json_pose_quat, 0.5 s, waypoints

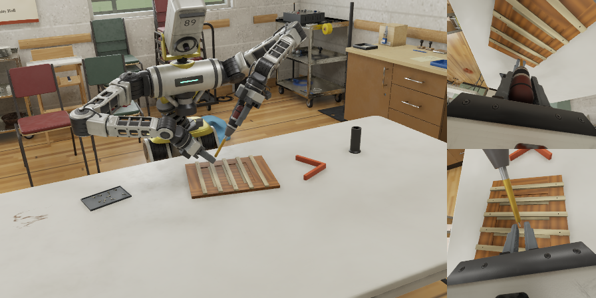R 404 -36 90, 0 72 -70, 100 0 0, 13. L 402 69 215, 0 -57 -82, 100 7 -5, 36. Base. Camera 1744 -518 734, -85 34 -39, 39 92 -5
{"right": {"position": [0.404, -0.036, 0.090], "rotation": [0.275, -0.651, -0.652, -0.274], "gripper": 0.013}, "left": {"position": [0.402, 0.069, 0.215], "rotation": [0.201, 0.648, 0.701, -0.219], "gripper": 0.036}, "base": [0.000, 0.000, 0.000]}

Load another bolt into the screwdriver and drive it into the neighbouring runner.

{"right": {"position": [0.393, -0.124, 0.099], "rotation": [0.222, -0.672, -0.671, -0.221]}, "left": {"position": [0.426, 0.028, 0.233], "rotation": [0.182, 0.840, 0.500, -0.104], "gripper": 0.000}}
